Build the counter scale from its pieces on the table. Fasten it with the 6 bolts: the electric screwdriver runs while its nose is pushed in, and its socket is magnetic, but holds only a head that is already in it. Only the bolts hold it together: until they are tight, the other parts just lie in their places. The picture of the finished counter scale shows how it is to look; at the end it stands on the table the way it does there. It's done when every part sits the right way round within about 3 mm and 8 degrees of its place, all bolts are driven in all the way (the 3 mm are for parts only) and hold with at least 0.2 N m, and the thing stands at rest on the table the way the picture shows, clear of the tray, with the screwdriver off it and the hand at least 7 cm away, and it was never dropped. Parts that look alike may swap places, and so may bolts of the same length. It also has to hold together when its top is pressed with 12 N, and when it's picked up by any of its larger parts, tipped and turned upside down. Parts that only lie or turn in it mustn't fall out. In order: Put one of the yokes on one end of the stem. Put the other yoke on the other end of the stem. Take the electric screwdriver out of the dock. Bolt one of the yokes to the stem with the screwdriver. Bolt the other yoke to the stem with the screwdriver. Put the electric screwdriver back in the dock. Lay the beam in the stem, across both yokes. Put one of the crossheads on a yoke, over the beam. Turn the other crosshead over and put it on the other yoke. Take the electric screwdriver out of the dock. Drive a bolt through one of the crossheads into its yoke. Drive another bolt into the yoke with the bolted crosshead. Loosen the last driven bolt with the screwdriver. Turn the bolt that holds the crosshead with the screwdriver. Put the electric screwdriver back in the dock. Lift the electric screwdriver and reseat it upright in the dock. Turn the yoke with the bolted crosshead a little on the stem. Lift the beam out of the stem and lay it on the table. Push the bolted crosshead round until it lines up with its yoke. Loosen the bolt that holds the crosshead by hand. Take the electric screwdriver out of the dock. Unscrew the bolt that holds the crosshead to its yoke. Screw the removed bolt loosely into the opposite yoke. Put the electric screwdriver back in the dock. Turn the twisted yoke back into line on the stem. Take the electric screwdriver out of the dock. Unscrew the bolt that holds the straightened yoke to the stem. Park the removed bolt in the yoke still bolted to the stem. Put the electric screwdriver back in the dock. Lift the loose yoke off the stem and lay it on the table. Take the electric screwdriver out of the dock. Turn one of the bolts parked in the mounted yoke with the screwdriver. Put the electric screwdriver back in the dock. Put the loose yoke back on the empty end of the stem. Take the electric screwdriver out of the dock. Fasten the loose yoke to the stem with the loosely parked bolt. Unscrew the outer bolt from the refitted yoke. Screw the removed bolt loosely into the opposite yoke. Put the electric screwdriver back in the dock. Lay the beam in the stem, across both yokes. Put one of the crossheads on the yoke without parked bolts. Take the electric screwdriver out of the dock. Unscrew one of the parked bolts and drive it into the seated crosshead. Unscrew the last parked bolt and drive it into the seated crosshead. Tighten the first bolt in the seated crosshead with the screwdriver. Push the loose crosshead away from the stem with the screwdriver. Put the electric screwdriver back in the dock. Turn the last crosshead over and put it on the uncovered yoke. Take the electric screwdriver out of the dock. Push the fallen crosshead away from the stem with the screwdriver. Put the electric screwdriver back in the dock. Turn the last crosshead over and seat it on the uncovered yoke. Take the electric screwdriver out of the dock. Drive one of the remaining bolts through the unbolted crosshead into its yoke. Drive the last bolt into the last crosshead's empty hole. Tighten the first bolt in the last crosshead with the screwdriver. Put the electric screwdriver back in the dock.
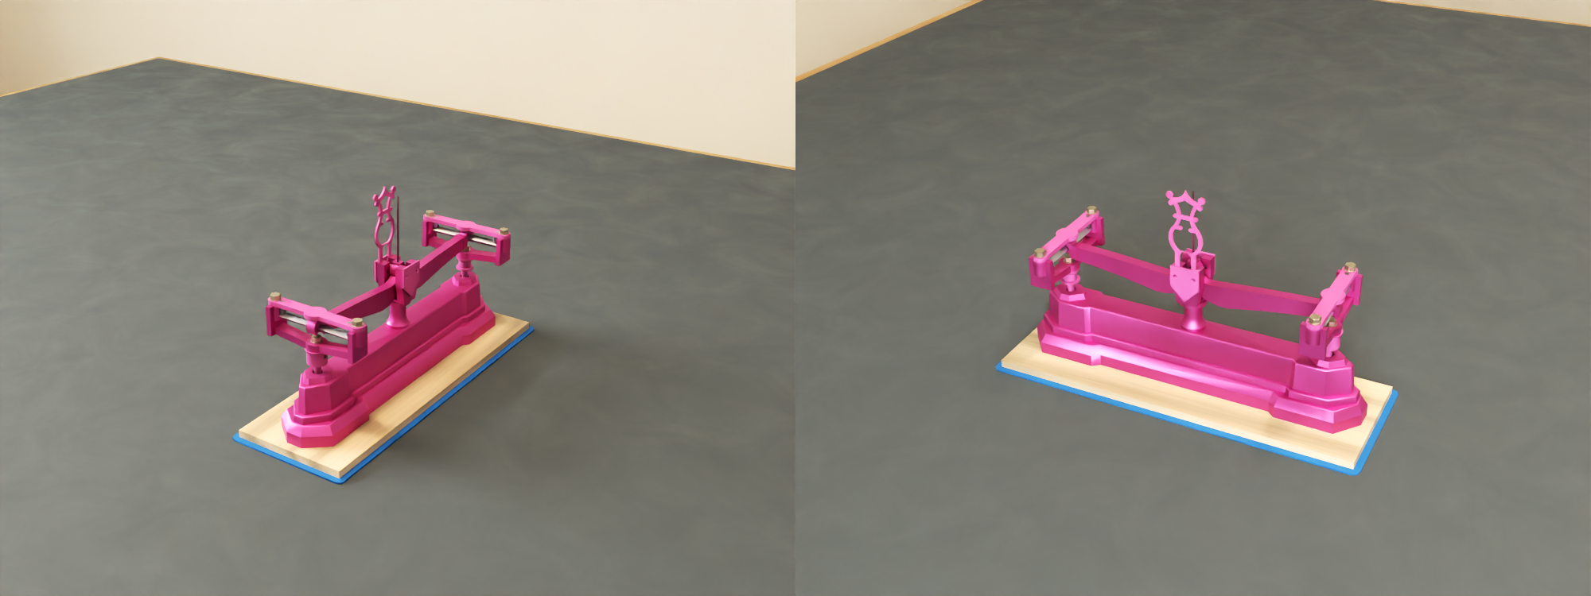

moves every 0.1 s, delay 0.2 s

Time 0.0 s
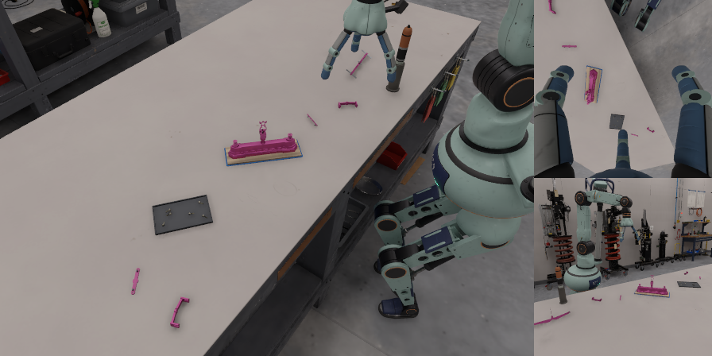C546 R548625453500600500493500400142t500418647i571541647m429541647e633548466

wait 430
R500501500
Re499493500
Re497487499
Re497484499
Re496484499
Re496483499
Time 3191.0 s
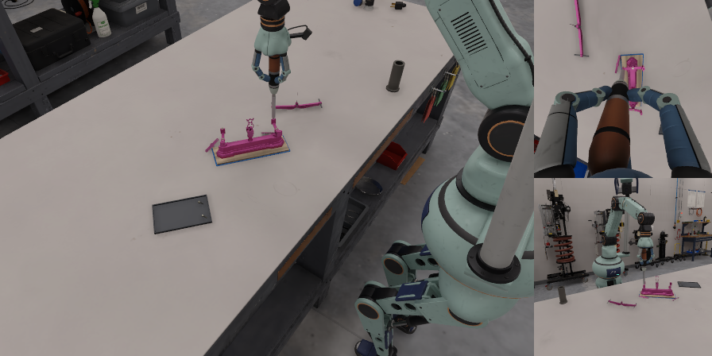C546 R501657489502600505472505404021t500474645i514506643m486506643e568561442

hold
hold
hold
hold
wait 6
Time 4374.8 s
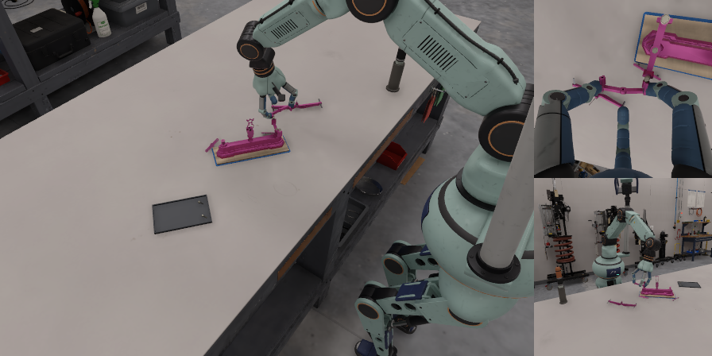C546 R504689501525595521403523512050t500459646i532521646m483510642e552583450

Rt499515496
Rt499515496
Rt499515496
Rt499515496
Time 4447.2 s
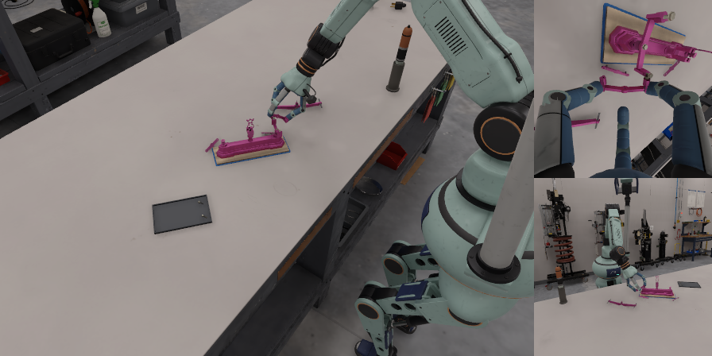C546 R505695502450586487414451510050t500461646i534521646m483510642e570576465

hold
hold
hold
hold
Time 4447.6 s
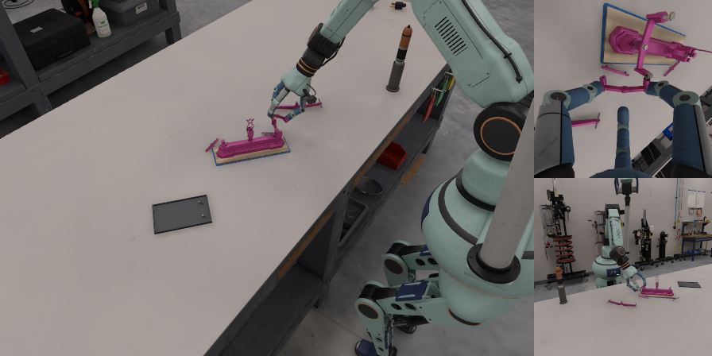C546 R505695502450586487414451510050t500461646i534521646m483510642e570576465

hold
hold
hold
hold
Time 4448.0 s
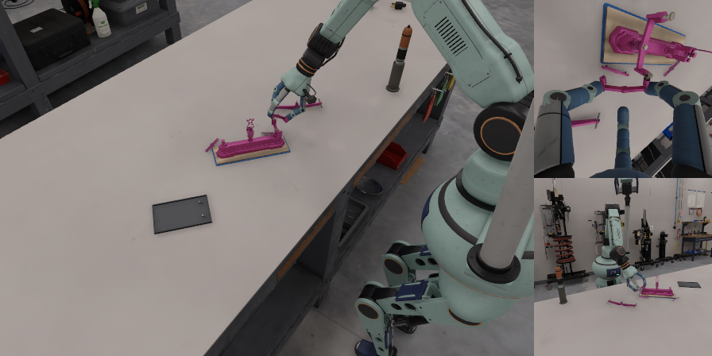C546 R505695502450585487414451510050t500461646i534521646m483510642e570576465

hold
hold
R500500500500502500500
R501500500500503500500i484485494
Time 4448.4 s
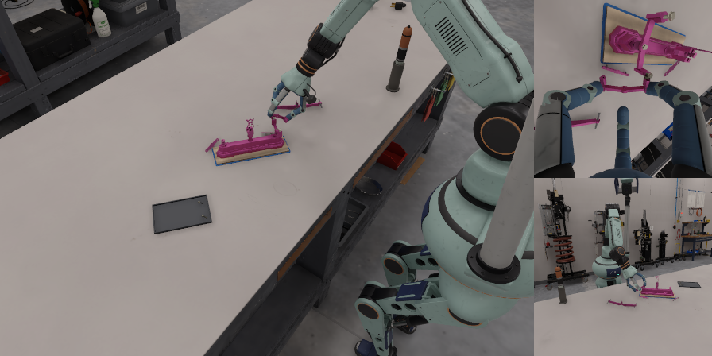C546 R505695502450585487414451510050t500461646i534521646m483510642e570576465

R502499500500504500500
R502499500500505500500
R502499500500506500500
R502499500500505500500
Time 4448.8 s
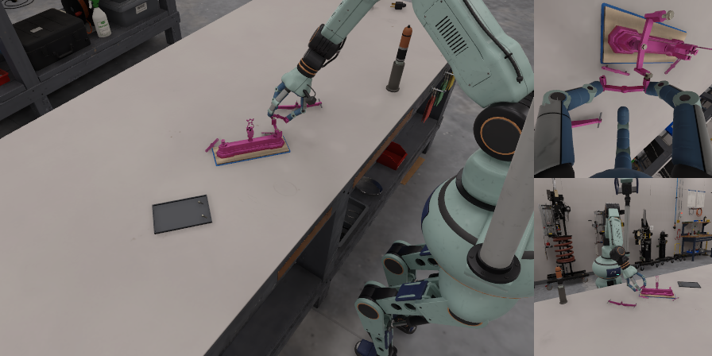C546 R505695502449585490414451515050t500461646i533521646m483510642e571575464

R502499500500504500500
hold
R501500501500501500500
hold
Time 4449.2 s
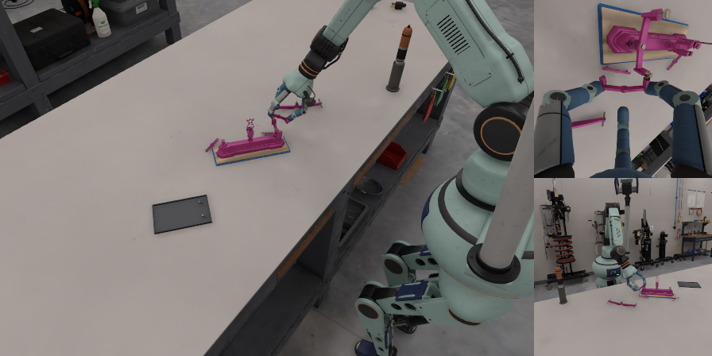C546 R506695502449586493415451520050t500460646i534521646m483510642e571573463

hold
hold
hold
hold
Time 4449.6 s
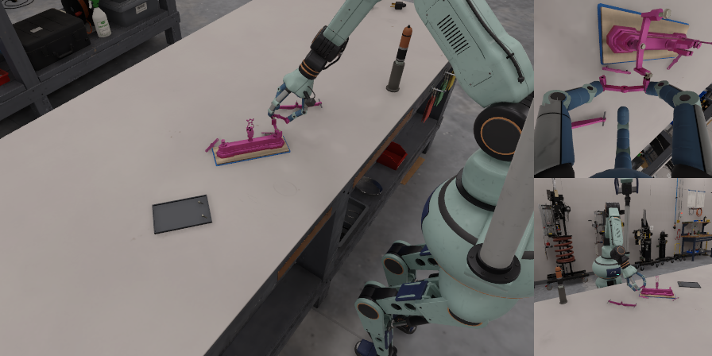C546 R506695502449585493415451520050t500461646i534521646m483510642e571573463

hold
hold
hold
R500500501
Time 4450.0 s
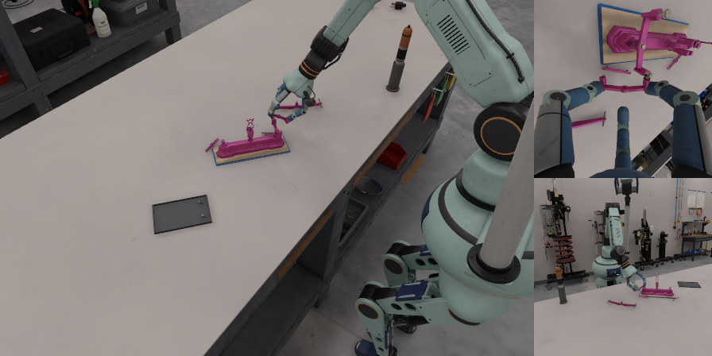C546 R506695502449585493415451520050t500461646i534521646m483510642e571573463

R499500501500499500500
R499500501500498500500
R498500501500497500500
R497500501500496500500
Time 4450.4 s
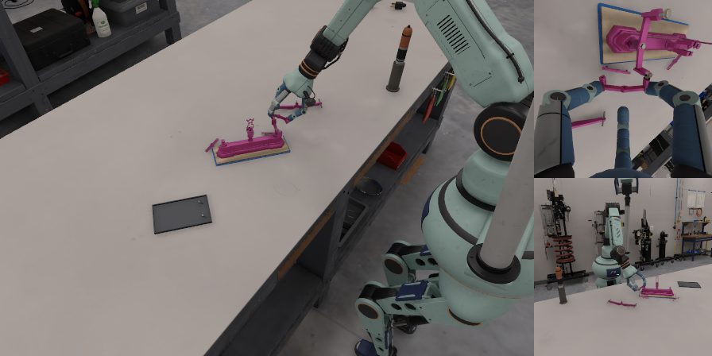C546 R506695502449585493415450518050t500460646i534521646m483510642e571574463

R497500501499495500500
R498500501499496500500
R498500501500497500500
R498499501
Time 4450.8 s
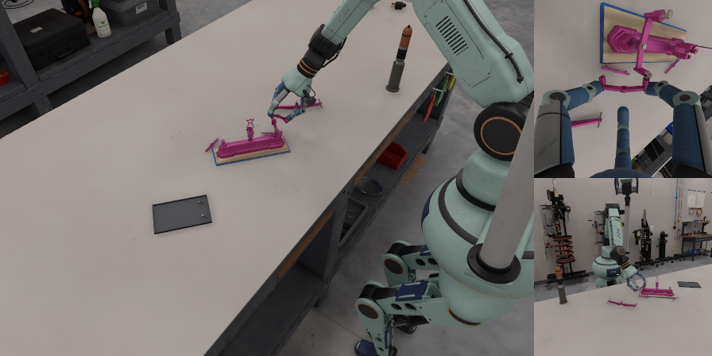C546 R505695502449585489414450513050t500460646i533521646m483510642e571575464

hold
R499500500t500514497
hold
hold
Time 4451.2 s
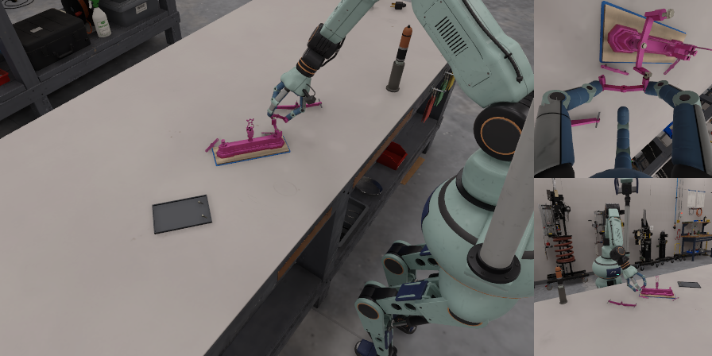C546 R504695503449585488414450511050t500460646i533520646m483510642e570575465

hold
hold
hold
hold
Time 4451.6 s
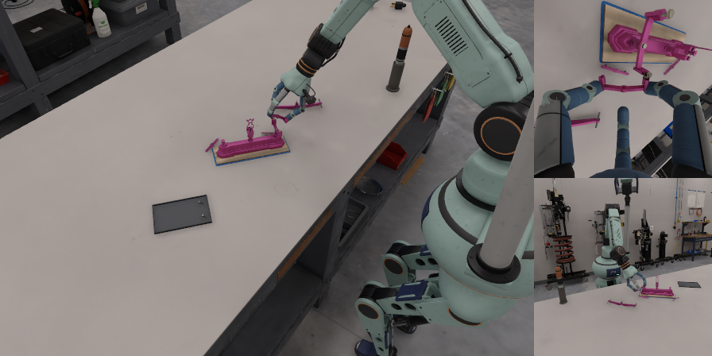C546 R504695503449585488414450511050t500459646i533520646m483510642e570575465

hold
hold
R500500500500501500500
R501500500500503500500
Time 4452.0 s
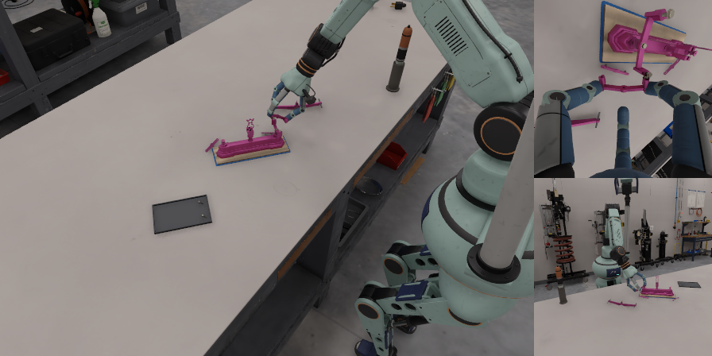C546 R504695503449585488414450511050t500459646i533520646m483510642e570575465

R502500500500505500500
R502500500499506500500
R502500500499506500500
R502500500500505500500
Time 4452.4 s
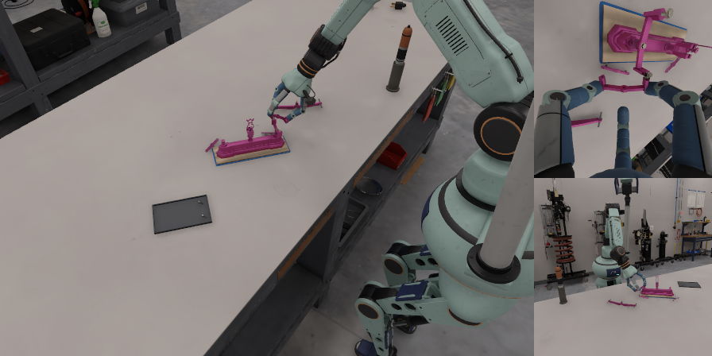C546 R505695502448585491415450517050t500460646i533521646m483510642e571574464

R502500500500504500500
R501500501
R501500501500501499500
hold
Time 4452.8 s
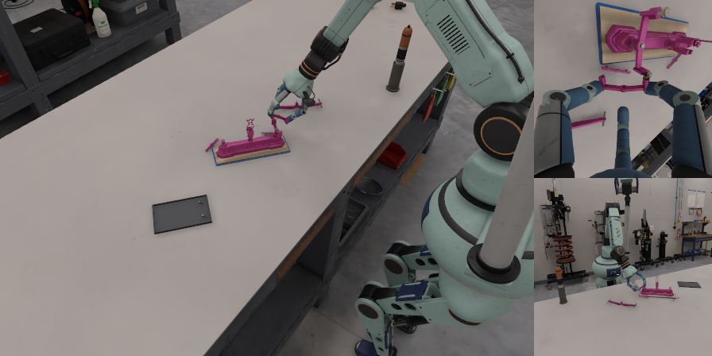C546 R506695502448585494416450521050t500460646i533521646m483510642e571573463

R500500501
hold
hold
hold
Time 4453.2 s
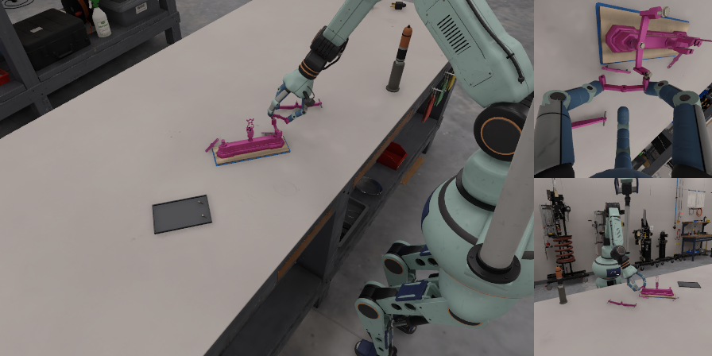C546 R506695502449586494416451521050t500460646i533521646m483510642e571573463

hold
Ri485485495
hold
hold
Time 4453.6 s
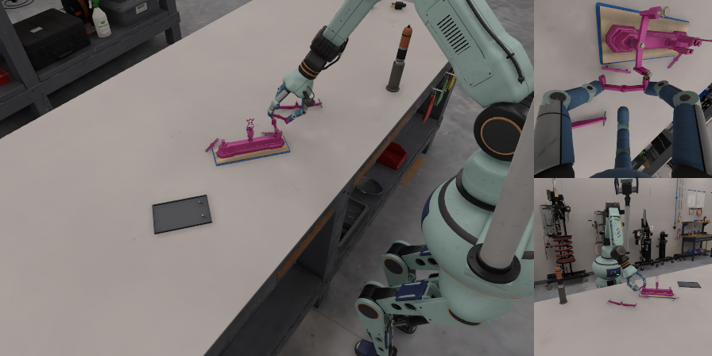C546 R506695502449586494416451521050t500460646i533521646m483510642e571573463

R500501501500499500500i485485494
R499501502500498500500
R499500502500497500500
R499500502500497500500
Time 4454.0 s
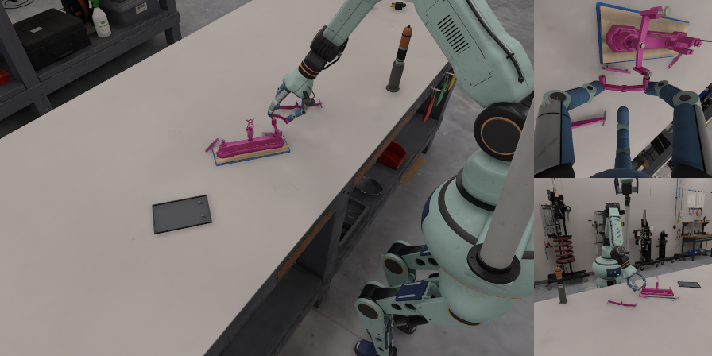C546 R505695502449585493415451520050t500460646i534521646m483510642e571574463

R499501502500496500500
R499501501500496500500
R498500501500496500500
R498500502500496500500
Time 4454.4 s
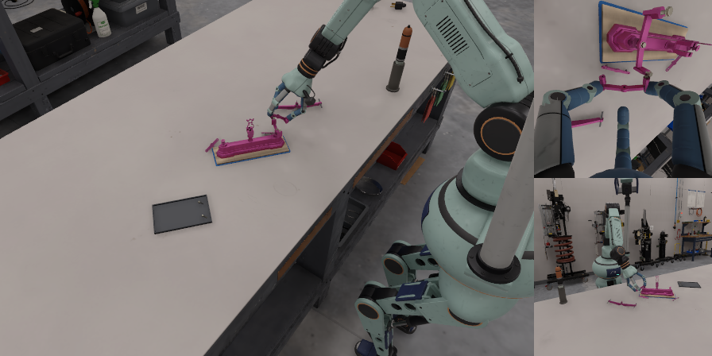C546 R505695503449585490415450515050t500460646i534521646m483510642e571575464

hold
R499500501500499500500
R499500501500499500500
hold
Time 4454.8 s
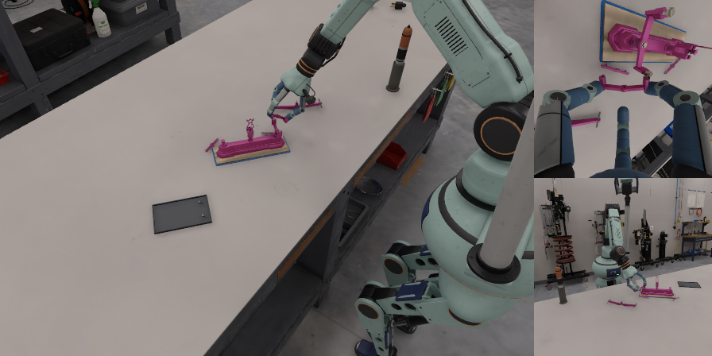C546 R504695503449585488414450512050t500460646i534521646m483510642e570576465

hold
hold
hold
hold
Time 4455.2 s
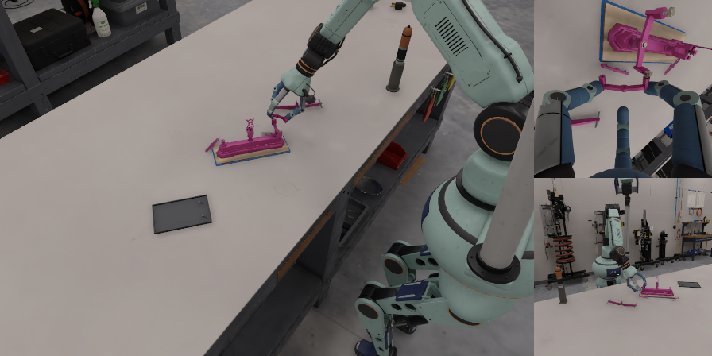C546 R504695503449585488414450511051t500460646i534521646m483510642e570576465

hold
hold
hold
hold
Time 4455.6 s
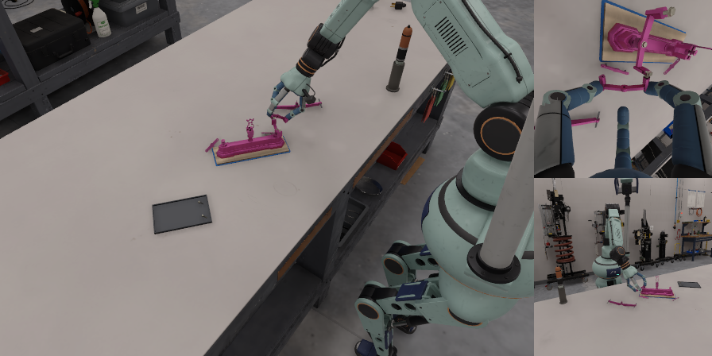C546 R504695503449585488414450511051t500460646i534521646m483510642e570576465

R501500500500502500500
R502500500500503500500
R502500500500504499500
R502500500500505499500
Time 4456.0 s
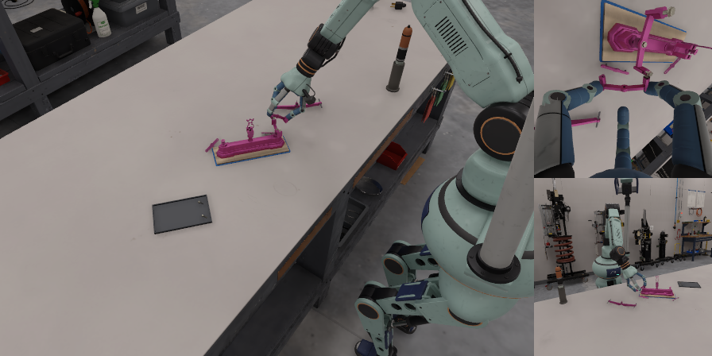C546 R504695503449585489414450513051t500460646i534521646m483510642e570575465

R503500500500506500500
R502500500500505500500
R502500500500504500500
hold
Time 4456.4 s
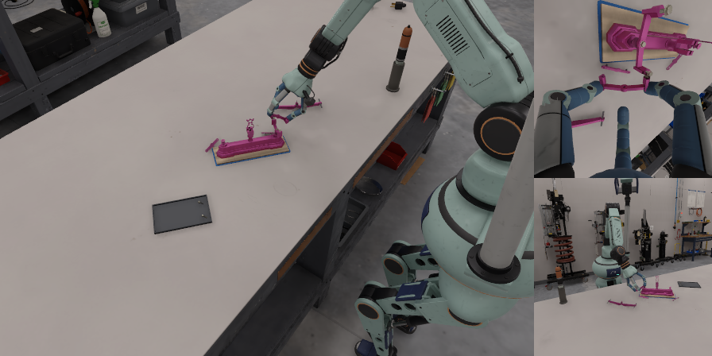C546 R505695503449585493415450519051t500460646i534521646m483510642e571574464

hold
hold
hold
hold
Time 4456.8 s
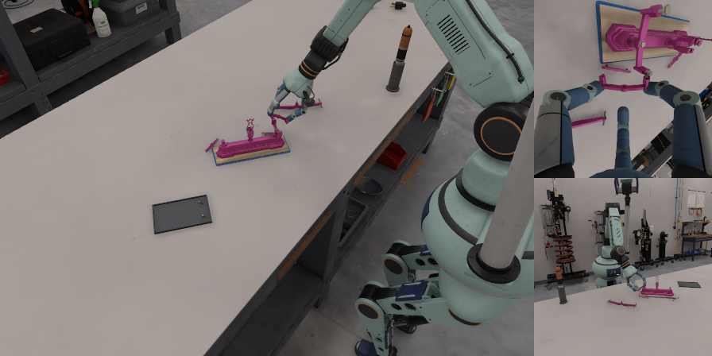C546 R506695503448585494416450521051t500460646i534521646m483510642e571573463

hold
hold
hold
Ri485484495
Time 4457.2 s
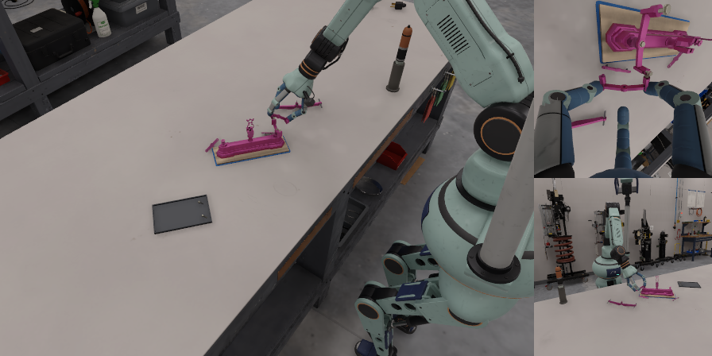C546 R506695503448585494416450521051t500460646i534521646m483510642e571573463

hold
R500501501
R500501501500499500500
R499500502500498500500
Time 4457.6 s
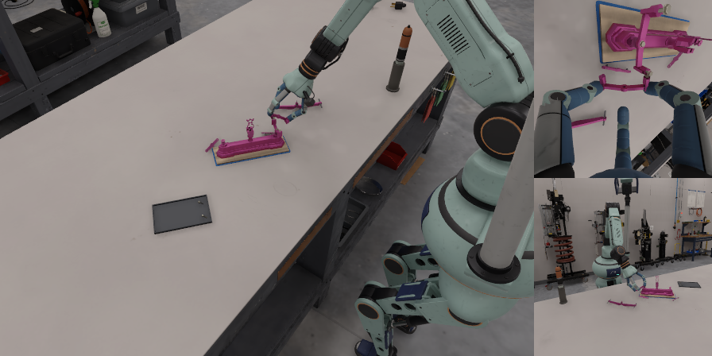C546 R506695503448585494416450521051t500460646i534522646m483510642e571573463

R498500502500497500500i485483494
R498501502500496500500
R498501502500495500500
R499500502500496500500
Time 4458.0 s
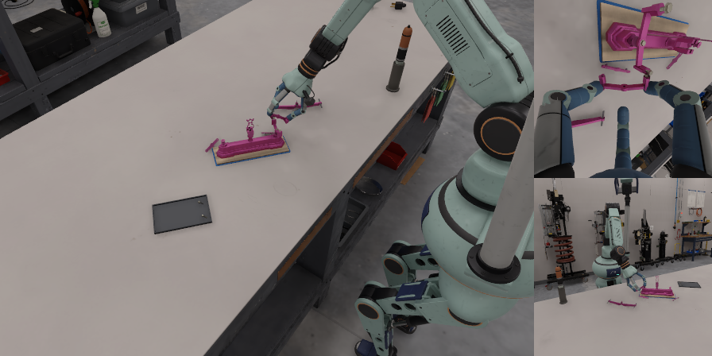C546 R505695503448585492415450517051t500460646i534521646m483510642e571575464

R499500502500497499500
R499501502500498499500
R499501501500499500500
hold
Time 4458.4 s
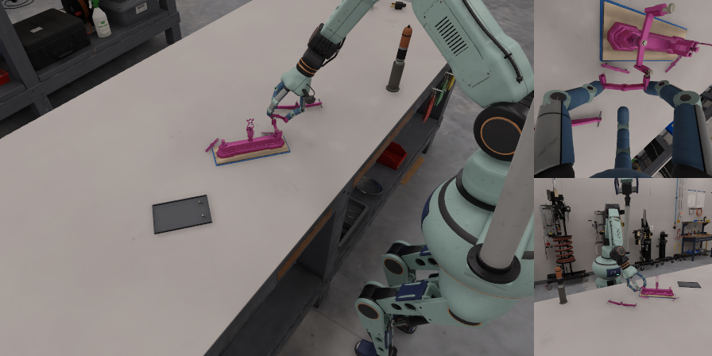C546 R504695503449586489414451513051t500460646i534521646m483510642e570576465

hold
hold
hold
hold
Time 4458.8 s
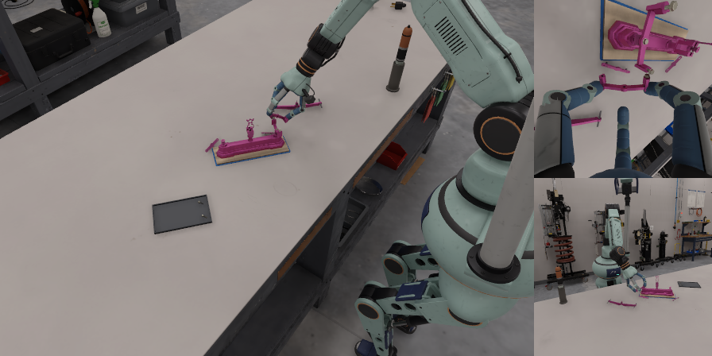C546 R504695504449585489414451513051t500460646i534522646m483510642e570576465

hold
hold
hold
hold
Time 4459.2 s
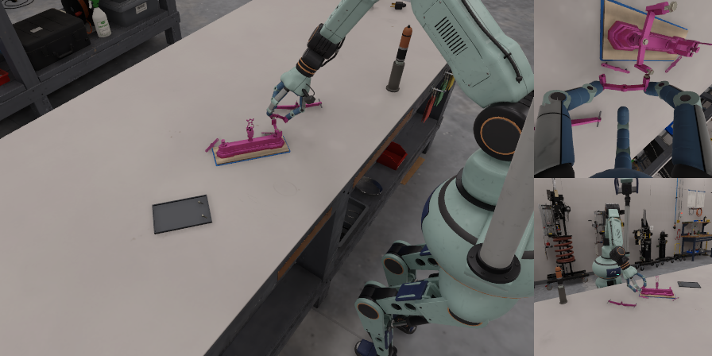C546 R504695504449585489414451513051t500460646i534522646m483510642e570576465

hold
hold
hold
hold
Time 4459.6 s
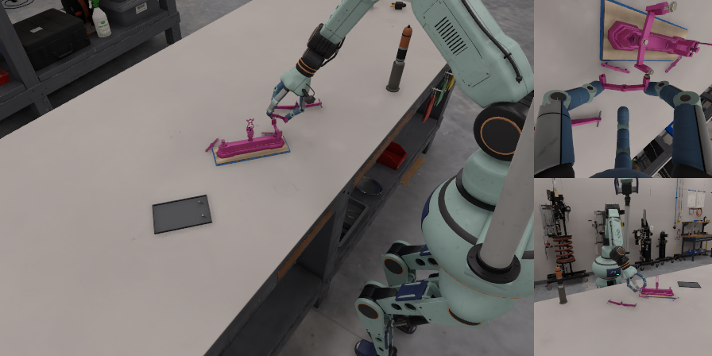C546 R504695504449585489414451513051t500460646i534522646m483510642e570576465

hold
hold
hold
hold
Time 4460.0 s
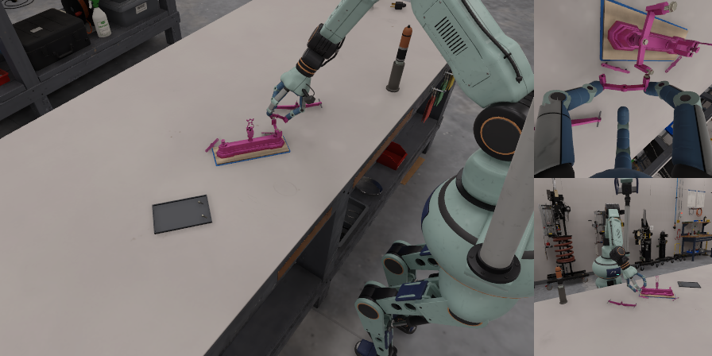C546 R504695504449585489414451513051t500460646i534522646m483510642e570576465

Ri486482495
hold
hold
Ri486482494
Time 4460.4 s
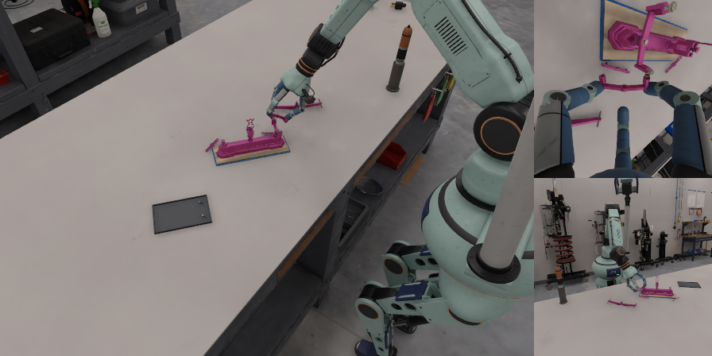C546 R504695504449585489414451513050t500460646i534522646m483510642e570576465

hold
hold
hold
hold
hold
hold
hold
hold
hold
hold
hold
hold
hold
hold
hold
hold
hold
hold
Ri487481494
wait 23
R500500501
R500500502
R499499504
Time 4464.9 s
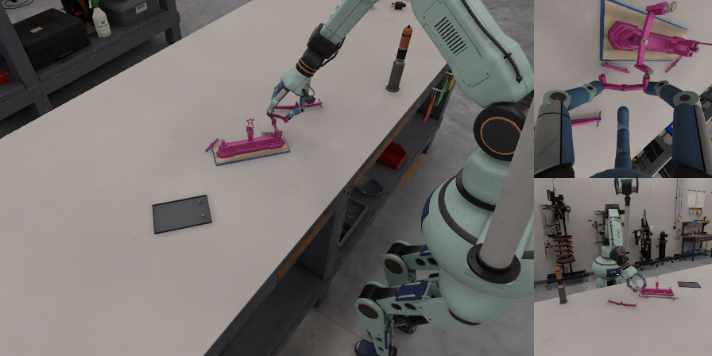C546 R504695504449585489414451513051t500460646i534521646m483510642e570576465

R499498505
R499496505
R498493506
R498489506
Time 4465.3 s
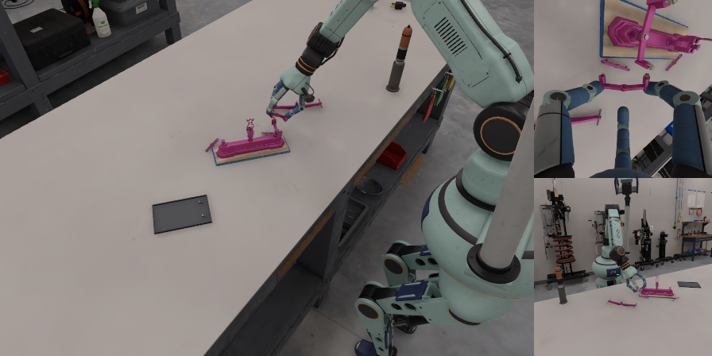C546 R504695505449585489414451513051t500460646i534521646m483510642e571576465

R498488506
R498490505
R499494503
R500497501
